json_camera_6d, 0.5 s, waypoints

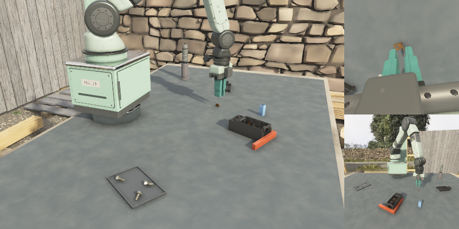R 199 -90 1236, 1 92 39, -68 30 -67, 14. Camera 476, -1 -92 -40
{"arm": {"position": [0.199, -0.090, 1.236], "rotation": [0.734, 0.260, -0.627, -0.679, 0.296, -0.672], "gripper": 0.014}}

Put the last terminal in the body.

{"arm": {"position": [0.200, -0.074, 1.242], "rotation": [0.841, 0.206, -0.500, -0.541, 0.341, -0.769], "gripper": 0.014}}
